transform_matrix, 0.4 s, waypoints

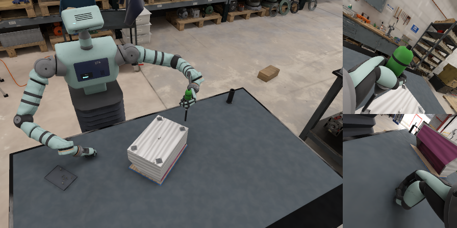R 390 -139 -4, -20 2 -98, 15 99 -1, 0, tips 15 34 89, 16 45 91, 6 37 53. L 535 357 365, 17 -96 -22, -98 -19 6, 0, tips 13 -34 103, 17 -39 104, 4 -37 101. Base. Camera 1314 -112 1151, -64 34 -69, 42 90 5
right matrix: -0.968 0.149 -0.204 0.390 0.148 0.989 0.020 -0.139 0.204 -0.010 -0.979 -0.004; gripper: 0.000; thumb: 0.015 0.034 0.089; index: 0.016 0.045 0.091; middle: 0.006 0.037 0.053
left matrix: 0.102 -0.980 0.170 0.535 -0.201 -0.188 -0.961 0.357 0.974 0.064 -0.216 0.365; gripper: 0.000; thumb: 0.013 -0.034 0.103; index: 0.017 -0.039 0.104; middle: 0.004 -0.037 0.101
base: 0.000 0.000 0.000

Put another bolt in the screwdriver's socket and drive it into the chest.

right matrix: -0.968 0.149 -0.204 0.391 0.148 0.989 0.021 -0.139 0.204 -0.010 -0.979 0.000; thumb: 0.015 0.038 0.088; index: 0.017 0.041 0.089
left matrix: 0.035 -0.989 0.144 0.527 -0.230 -0.148 -0.962 0.341 0.973 0.001 -0.233 0.363; thumb: 0.019 -0.054 0.095; index: 0.015 -0.019 0.092; middle: 0.004 -0.036 0.101
